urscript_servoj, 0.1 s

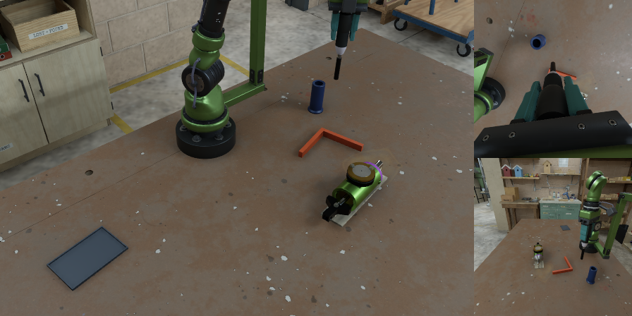R joints -24 10 46 91 -38 98 86, 166 338 284, 1 0 -100, 72 70 1, 37. Camera 884 -635 871, -58 49 -65, 65 76 0
servoj([-0.4156, 0.1671, 0.8031, 1.5961, -0.6547, 1.7145, 1.5014])
rq_move(154)

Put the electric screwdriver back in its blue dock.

servoj([-0.4778, 0.1386, 0.8455, 1.6624, -0.6058, 1.6649, 1.5775])
rq_move(181)
